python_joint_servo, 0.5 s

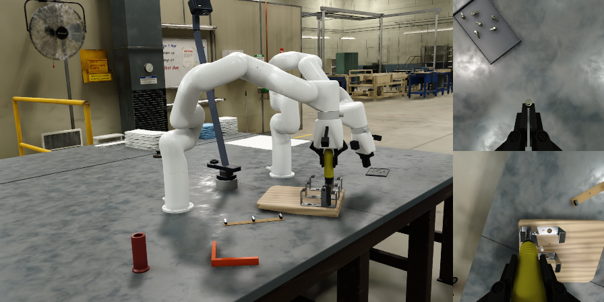R joints 18 23 18 91 -8 66 102, 551 -15 205, 1 0 -100, -90 -43 -1, 33. L joints -68 -6 53 148 -17 28 71, 445 463 98, 9 25 -96, 95 -32 1, 3. Camera 1361 -1286 538, -71 68 -19, 69 72 -4
right.servo_j([0.319, 0.407, 0.308, 1.597, -0.135, 1.147, 1.779])
right.gripper.move(0.033)
left.servo_j([-1.189, -0.107, 0.931, 2.589, -0.298, 0.483, 1.245])
left.gripper.move(0.003)

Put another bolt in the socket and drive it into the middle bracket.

right.servo_j([0.319, 0.401, 0.305, 1.626, -0.143, 1.113, 1.785])
right.gripper.move(0.000)
left.servo_j([-0.848, -0.212, 0.688, 2.742, -0.032, 0.277, 0.509])
left.gripper.move(0.000)
